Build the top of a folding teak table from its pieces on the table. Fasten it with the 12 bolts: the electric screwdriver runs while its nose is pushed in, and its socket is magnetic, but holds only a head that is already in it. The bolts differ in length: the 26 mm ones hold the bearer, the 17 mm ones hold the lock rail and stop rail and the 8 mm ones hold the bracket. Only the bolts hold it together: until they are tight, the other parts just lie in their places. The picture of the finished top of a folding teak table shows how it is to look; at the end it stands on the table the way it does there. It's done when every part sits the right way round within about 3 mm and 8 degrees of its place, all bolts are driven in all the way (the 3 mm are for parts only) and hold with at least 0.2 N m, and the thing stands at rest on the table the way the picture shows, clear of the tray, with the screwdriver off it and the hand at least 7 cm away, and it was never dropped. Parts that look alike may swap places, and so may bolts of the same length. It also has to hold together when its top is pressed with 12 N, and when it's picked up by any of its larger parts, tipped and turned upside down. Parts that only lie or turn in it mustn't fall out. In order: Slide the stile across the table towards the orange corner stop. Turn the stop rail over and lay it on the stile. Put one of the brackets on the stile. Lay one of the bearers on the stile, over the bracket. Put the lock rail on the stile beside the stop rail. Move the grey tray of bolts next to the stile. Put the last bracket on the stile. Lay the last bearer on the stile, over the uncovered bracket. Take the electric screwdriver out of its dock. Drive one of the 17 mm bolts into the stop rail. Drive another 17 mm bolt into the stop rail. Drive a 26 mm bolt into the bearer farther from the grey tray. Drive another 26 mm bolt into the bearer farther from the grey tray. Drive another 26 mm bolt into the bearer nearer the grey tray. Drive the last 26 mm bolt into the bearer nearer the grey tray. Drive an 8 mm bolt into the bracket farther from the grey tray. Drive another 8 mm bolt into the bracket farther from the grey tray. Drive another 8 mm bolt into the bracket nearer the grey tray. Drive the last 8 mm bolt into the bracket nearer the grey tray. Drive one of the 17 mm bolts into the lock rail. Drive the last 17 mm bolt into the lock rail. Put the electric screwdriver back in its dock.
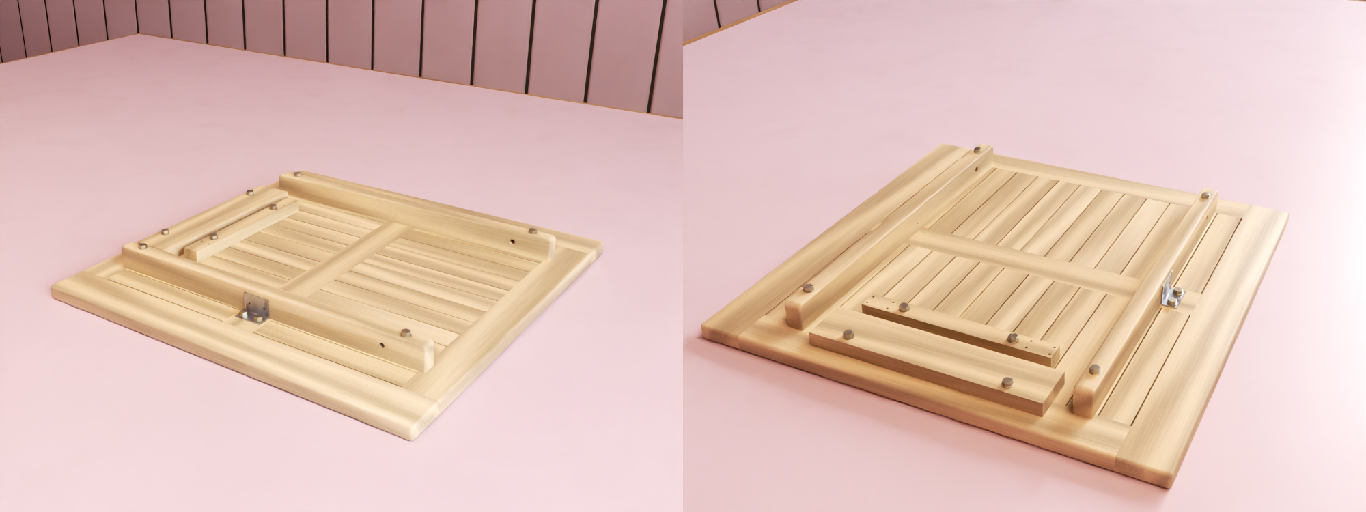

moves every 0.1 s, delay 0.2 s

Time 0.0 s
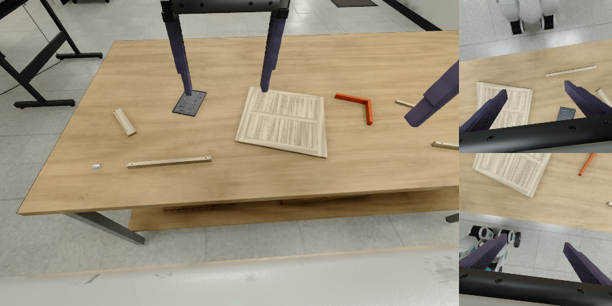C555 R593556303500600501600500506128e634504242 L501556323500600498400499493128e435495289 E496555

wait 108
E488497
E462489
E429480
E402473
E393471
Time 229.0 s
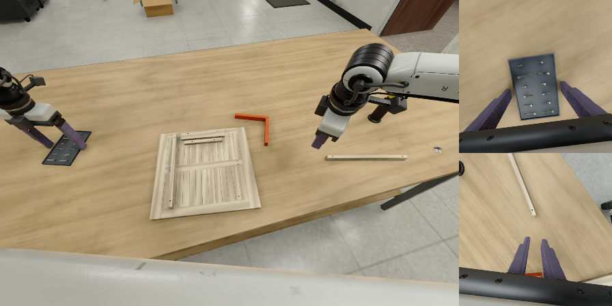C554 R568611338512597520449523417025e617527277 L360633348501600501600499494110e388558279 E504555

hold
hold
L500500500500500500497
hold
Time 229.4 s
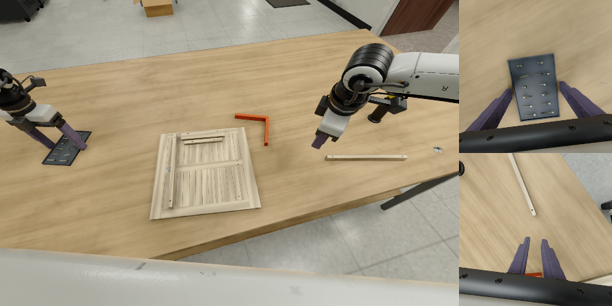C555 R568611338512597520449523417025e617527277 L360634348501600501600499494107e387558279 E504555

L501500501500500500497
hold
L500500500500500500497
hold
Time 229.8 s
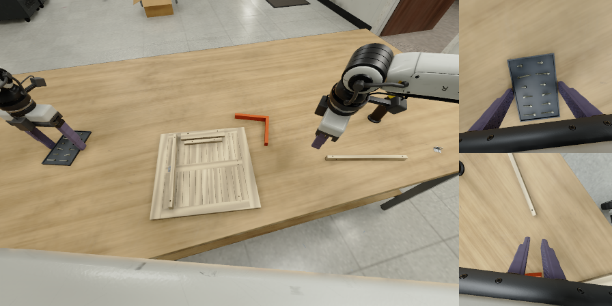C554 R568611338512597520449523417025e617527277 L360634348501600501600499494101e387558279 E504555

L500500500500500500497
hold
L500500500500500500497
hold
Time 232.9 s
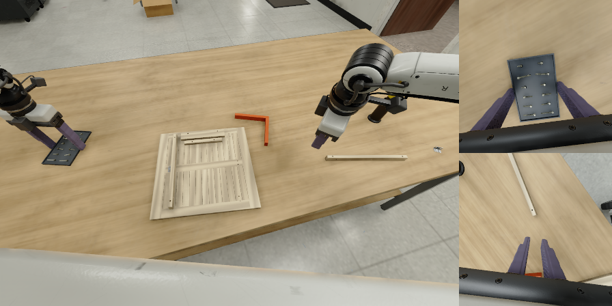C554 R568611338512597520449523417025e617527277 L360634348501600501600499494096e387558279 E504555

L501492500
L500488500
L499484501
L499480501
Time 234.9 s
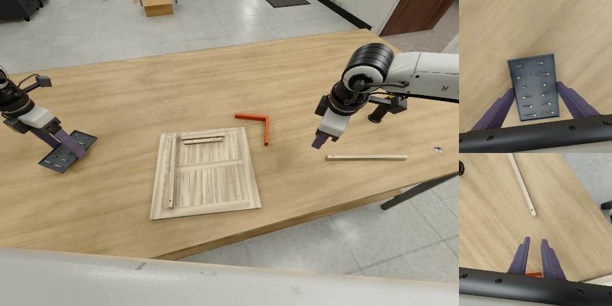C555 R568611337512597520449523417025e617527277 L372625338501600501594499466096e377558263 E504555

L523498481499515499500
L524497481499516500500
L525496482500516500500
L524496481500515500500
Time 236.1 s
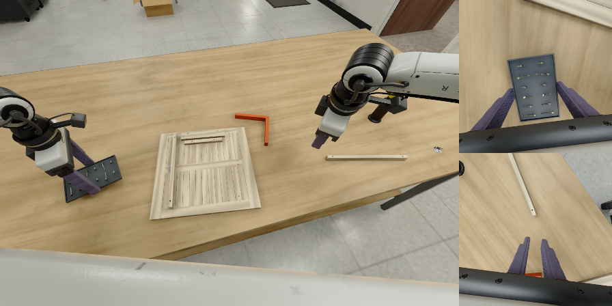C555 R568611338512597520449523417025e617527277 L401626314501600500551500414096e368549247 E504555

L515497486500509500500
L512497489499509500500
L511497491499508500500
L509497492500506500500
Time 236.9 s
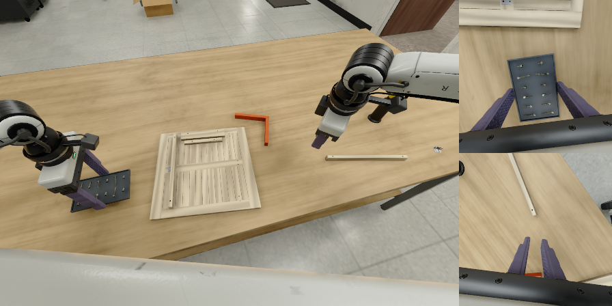C555 R568611338512597520449523417025e617527277 L412626305501600499527499404096e367547246 E504555

L501501499
L500504500
L500506500
L500507500
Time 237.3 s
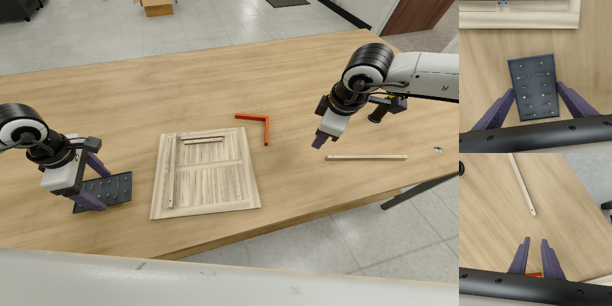C555 R568611338512597520449523417025e617527277 L413627304501600499526499403096e368547246 E504555

L500507500
L500506500
L500504500
L500502500
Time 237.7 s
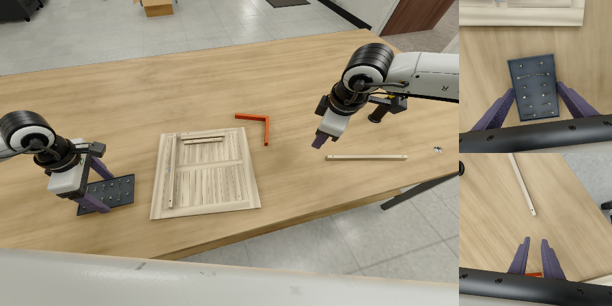C555 R568611338512597520449523417025e617527277 L413632304501600499526499403096e368549246 E504555

L500500499
L500502499500500500514
L500501499500500500512
hold
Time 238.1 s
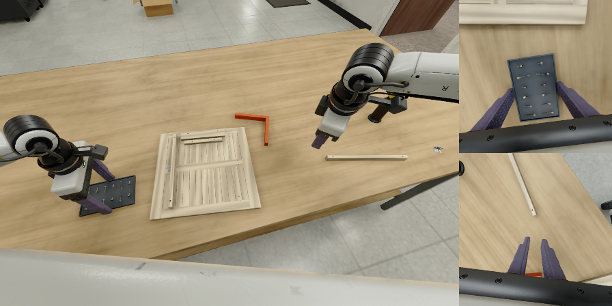C555 R568611338512597520449523417025e617527277 L413634304501600499526499403096e368550246 E504555

hold
hold
hold
hold
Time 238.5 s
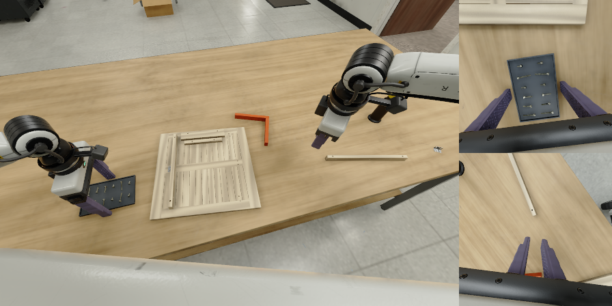C555 R568611338512597520449523417025e617527277 L413634304501600499526499403108e368550246 E504555

hold
L500499500
L500497500
L500492500
L501484500
L500475500
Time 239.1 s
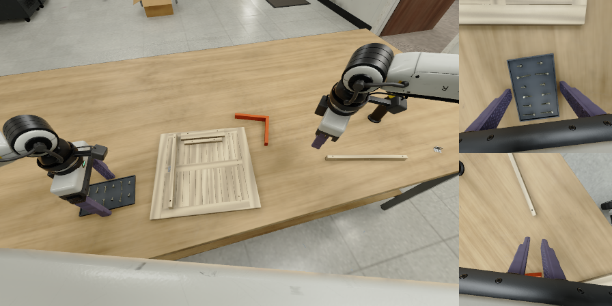C555 R568611338512597520449523417025e617527277 L413633304501600499526499403108e368550246 E504555

L499465500
L500458501
L499456502
L499461502
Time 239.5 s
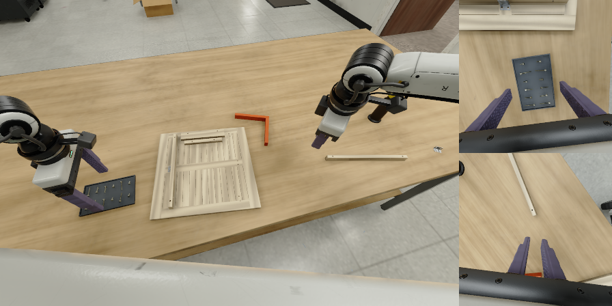C554 R568611338512597520449523417025e617527277 L413620304501600500526499403108e367545245 E504555

L499475500
L499489499
L499497500
hold
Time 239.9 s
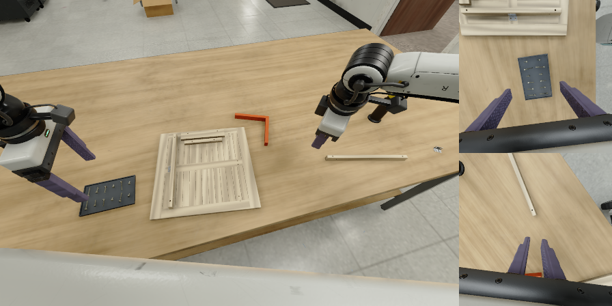C554 R568611338512597520449523417025e617527277 L412607304501600500526499403108e366542245 E504555

hold
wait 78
B497500500
B487500500
B472500500
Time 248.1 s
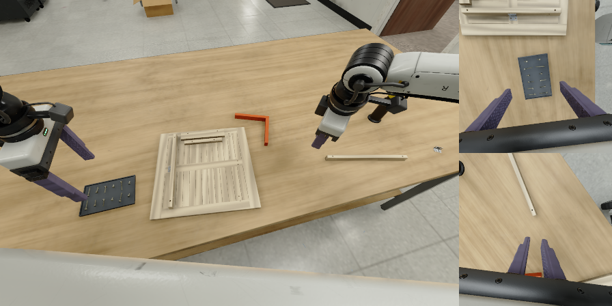C554 R568611338512597520449523417025e617527277 L412606304501600499526499403108e366542245 E504555

B458500500
B448500499
B443500499
B443500499
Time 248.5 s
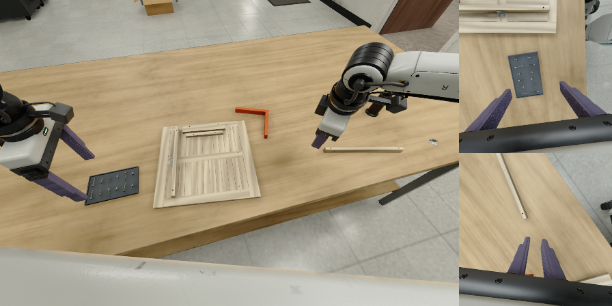C555 R568611337512597520449523417025e616527277 L412606304501600499526499403108e366542245 E504555

B448500500
B458500500
B472500500
B488500499
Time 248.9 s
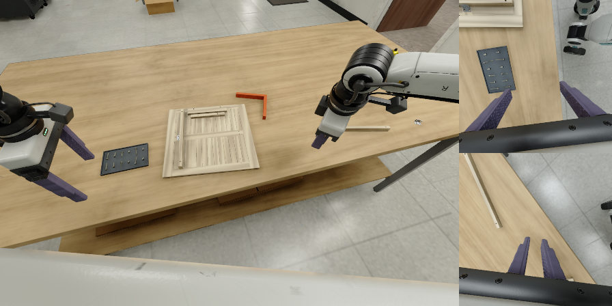C554 R568610338512597520449524417025e617527277 L412606305501600500526499403108e366542246 E504555

R502502501 L501501503 B498500495
R506502498499502500500 L505501506500502500500 B502500484
R513501492500503500500 L511500509500504500500 B501500471
R520500488500504500500 L515499513500505500500 B500500458
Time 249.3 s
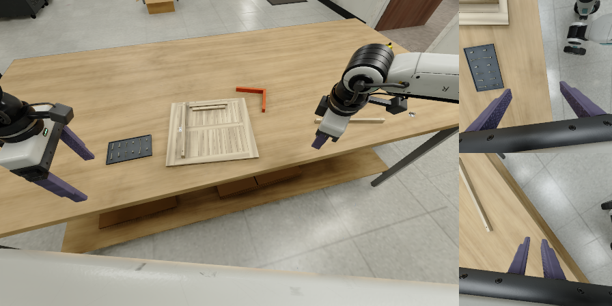C554 R569611338512597520449524417025e617527277 L412606305501600500526499403108e367542246 E504555

R523500487500505500500 L518500515500505500500 B499500447
R522500487500506500500 L518500515500505501500 B499500438
R519500487500505500500 L516500513500504501500 B500500432
R515500489500504500500 L513500510500503500500e509507516 B500500427
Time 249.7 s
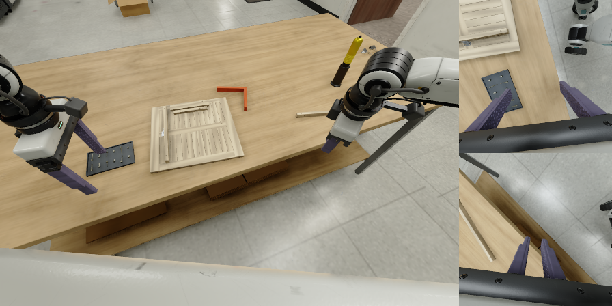C555 R576611333514597519444524420025e622528271 L418606310502600499519499402108e370551253 E504555

R511500493 L509500507500503500500 B500500425
R507500495500501500500 L506500504 B500500426
R502500498 B500500429
R497500502 L498500499 B500500434
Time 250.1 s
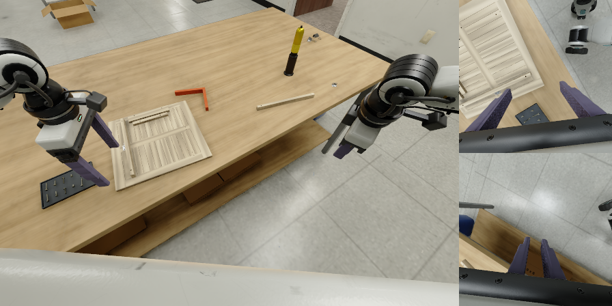C555 R582611329515597519440524424025e628528261 L424606314501600499514499401108e376555265 E504555

R493500505499499500500 L494499496501499500500 B500500442
R489500507499497500500 L490500492501497500500 B500500452
R485499510500496499500 L487500489500496500500 B500500463
R481499512500496499500 L484500488500496499500 B500500476
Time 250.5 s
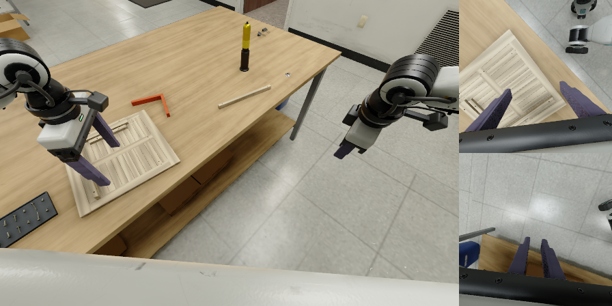C555 R583611329514597518440523424025e627528263 L424606315501600499513499401108e375555263 E504555

R478500513500495500500 L482500486500495499500 B500500489
R477500514500495500500 L482500484500494500500 B506500498
R481500512500495500500e486497515 L485500486500495500500 B519500501
R488501509 L490501493 B534500500
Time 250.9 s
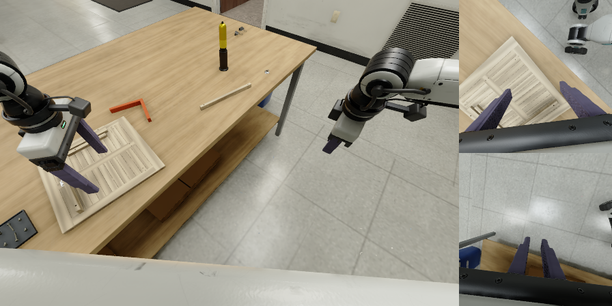C555 R574611334513597519445523420025e621528272 L417606309501600499520499402108e369548252 E504555

R495502506 L496501498499499500500 B547500499
B555500499
R499500501 B557500500
R499500500500499500500 L499501500 B555500500
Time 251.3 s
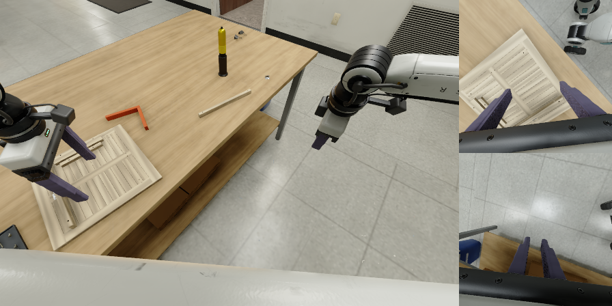C554 R569611338513597519449523417025e616528277 L412607305501600500525499403108e367541246 E504555

B548500500
L500500499 B536500500
R500499499 B522500500
hold
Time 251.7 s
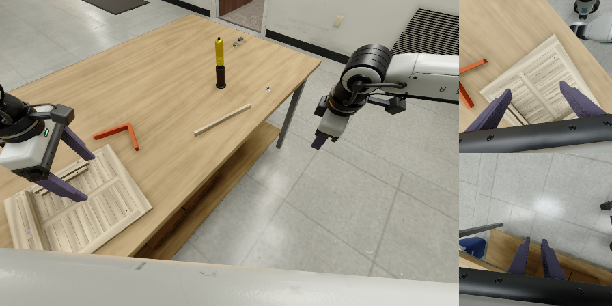C555 R568611337513597519449523417025e616528277 L412607304501600499525499403108e366541245 E504555

R498498500 L499499498501499500500 B500500506
R493499503501499500500 L495499494501498500500 B500500516
R487500507501497500500 L490500490500497500500 B503500526
R483501510500496500500 L488501489500496499500 B505500535
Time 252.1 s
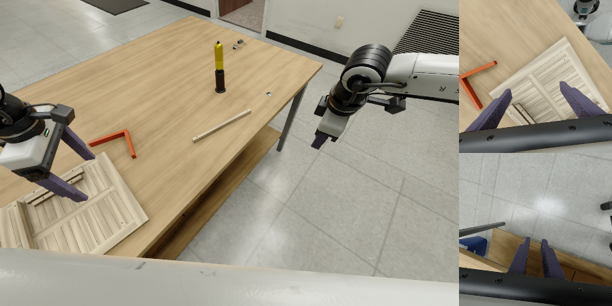C555 R568611338513597519449523417025e616528277 L412607304501600499526499403108e366541245 E504555

R482500509500496500500 L488500487500496499500 B506500544
R481500508500496500500 L488499486500496500500 B506500553
R482500507500496500500 L488500487500496500500 B507500560
R484500507500496500500 L489500488500496500500 B508500566
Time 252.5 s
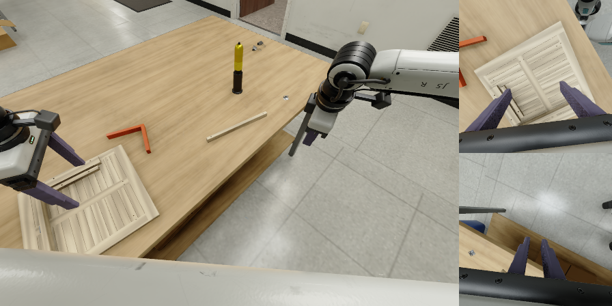C555 R561611341511597521454523415025e612528281 L407607299502600500531499405108e365531238 E504555

R486500506500497500500 L491500490500497500500e502485487 B509501571
R488500505500497500500e491499506 L493500491499498500500 B509501575
R489499504 L493500492500498500500e501492491 B509501578
R492499503501498500500 L495499494500498500500 B509501580
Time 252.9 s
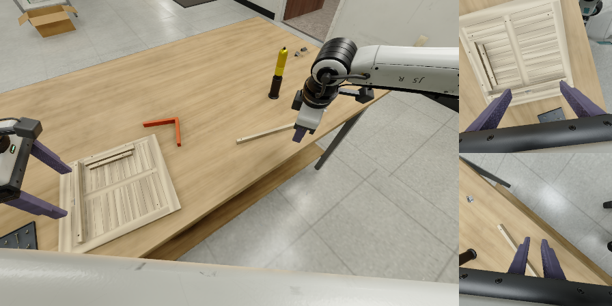C554 R554611344510597521458523412025e606529285 L403606294501600500536500407108e365520232 E504555

R495501501 L497500496 B509501580
B509500579
R501499500 L501500500 B509500576
R504499499 L502500501 B509501573
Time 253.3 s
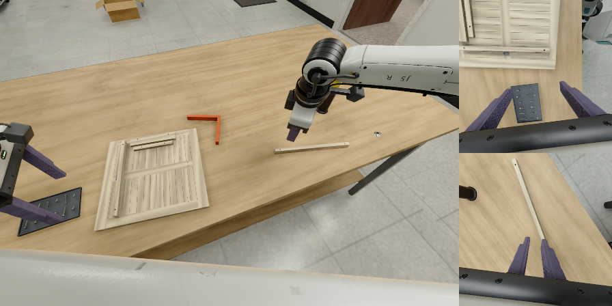C554 R551612345510597521461523411025e603529287 L401607291501600500538499408108e366518228 E504555

R505500498500501500500 L503500504500501500500 B508501569
R507500498500502500500 L504500506500502500500 B507500563
R510500496500503500500 L506500507500502500500 B506500556
R514500495500503500500 L508500509500503500500 B506500548
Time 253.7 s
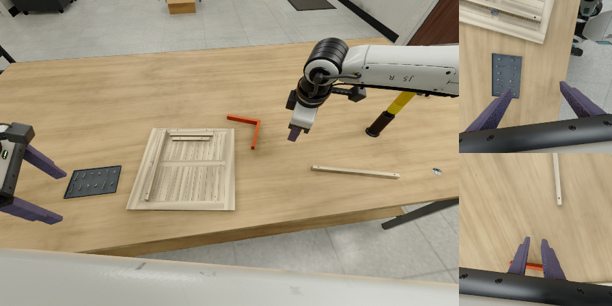C555 R552612345510597521461523411025e604528287 L401607292502600500538499407108e366519229 E504555

R515500494500503500500 L508500511500503500500 B505500540
R515500493500503500500 L510500512500504500500 B503500530
R517500491500504500500 L512499513500504501500 B502500521
R519500490500504500500 L512500514500504501500 B501500511
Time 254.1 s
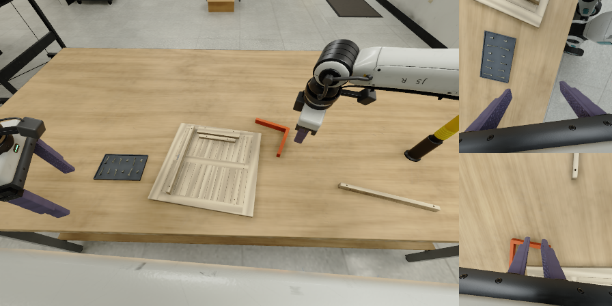C555 R557612343511597521457523413025e608528284 L405607296502600500534499406108e365525234 E504555

R519501491500504500500 L513500514500504500500
R516500492500504500500 L512500512500504500500e504527517
R511499494500503500500 L508500508
R506500498 L504501504500501500500
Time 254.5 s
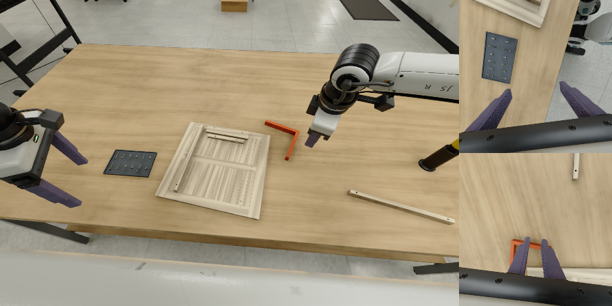C555 R565612339512597520452523416025e614528279 L410607302502600500528499404108e365536241 E504555

hold
R501500499 L501500500
hold
hold
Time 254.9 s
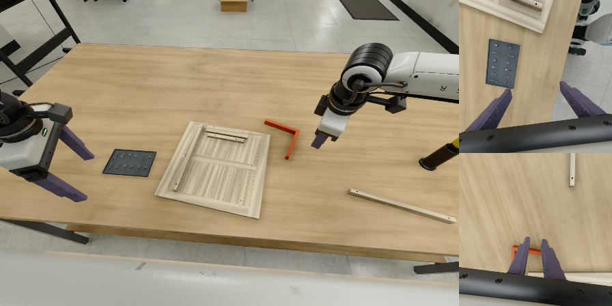C554 R568611338513597520449524417025e616528277 L412606304502600500526499403108e366540245 E504555

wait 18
E487500
E464500
E442500
E437500
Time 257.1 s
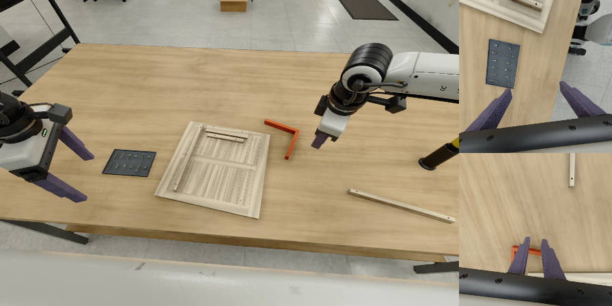C554 R568611338513597520450523417025e616528277 L412606304502600500526499403108e366540245 E504555

E454500
hold
hold
hold
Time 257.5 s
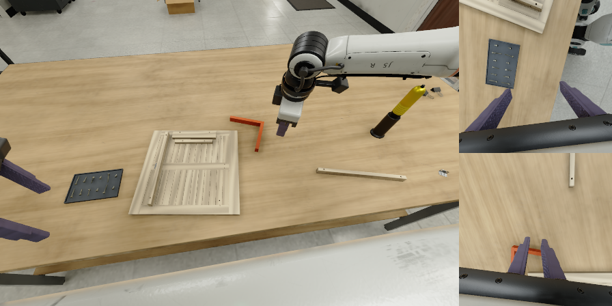C554 R540611350508597522471523407025e602528303 L397606280502600500549499413108e367540211 E490555

hold
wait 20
R503500499500501500535
R513501498500505501500
R526502496499510503500
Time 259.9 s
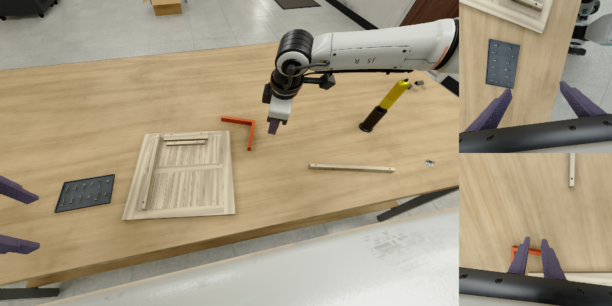C554 R536611351507597522474523406025e599528307 L395606276502600500551499414108e368540207 E488555

R539502493499515504500
R547501491499518504500
R550500491498520504500
R551501491498520505500
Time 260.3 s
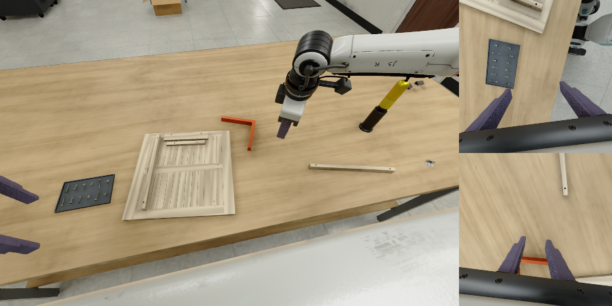C555 R547611350506598521461522411055e608529301 L395606276502600500551499414108e368540207 E488555

R550502491498520504500
R550502491498520503500
R549503493498520503500
R550504494498520503500
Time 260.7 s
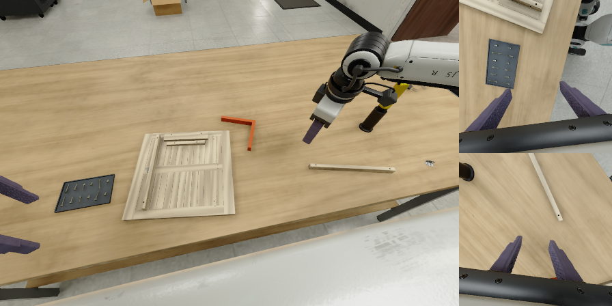C554 R569612346505598517435516426060e623531287 L395606277502600500551499414108e368540207 E488555

R550504494498520503500
R551503493499520503500
R551501492499520503500
R551500491498520502500
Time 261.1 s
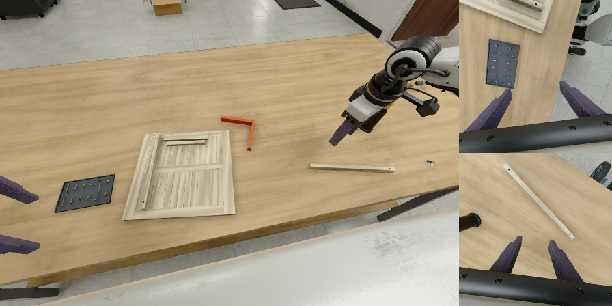C555 R591613343504599512415510449060e632533274 L395606276502600500551499414108e368540207 E488555

R551501491497520502500
R551503491498520502500
R550503492498520502500
R549502493498520502500
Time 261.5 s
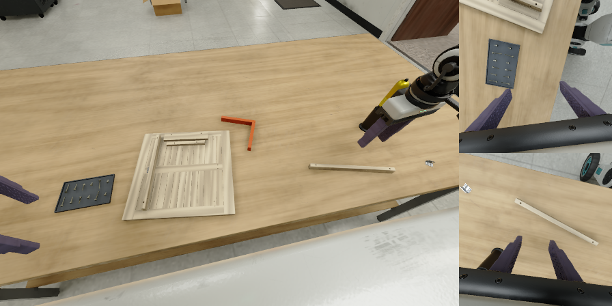C554 R614614339503600509403505477060e636534263 L395606276502600500551499414108e368540207 E488555

R549502492498520501500
R550502490498520501500
R551503490498520501500
R552503490498520501500
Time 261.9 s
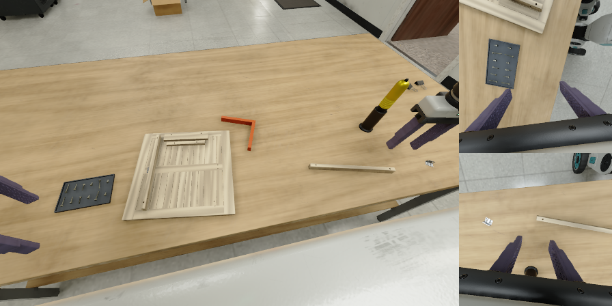C555 R636615335501600505400501507060e638534257 L395606276502600500551499414108e368540207 E488555

R550502492498519500500
R544501495498517500500
R532500497498512500500
R519500498499507499500
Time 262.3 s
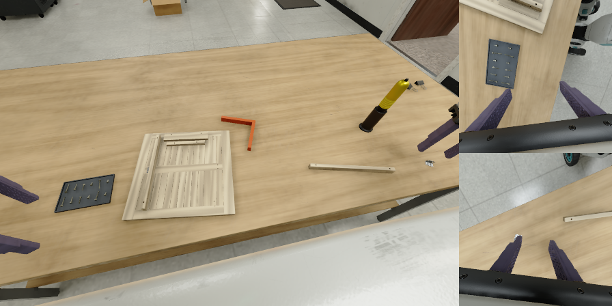C554 R658616331500600501407499537060e638534258 L395606277502600500551499414108e368540207 E488555

R508500499
hold
hold
hold
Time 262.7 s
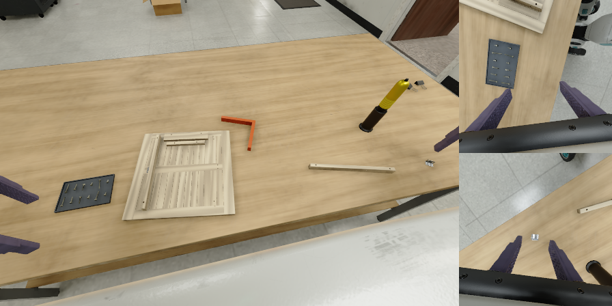C554 R668616330500600500412500548060e636535262 L395606276502600500551499414108e368540207 E488555

hold
hold
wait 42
R503508506500498500471
R508524516500495500500
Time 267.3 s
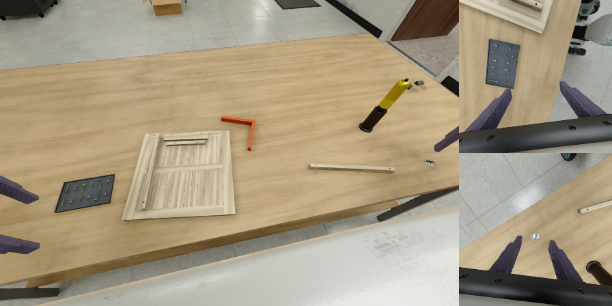C554 R668616330500600500412501548060e636534262 L395606276502600500551499414108e368540207 E488555

R508532518500494500500
R504530510
R502521502
hold
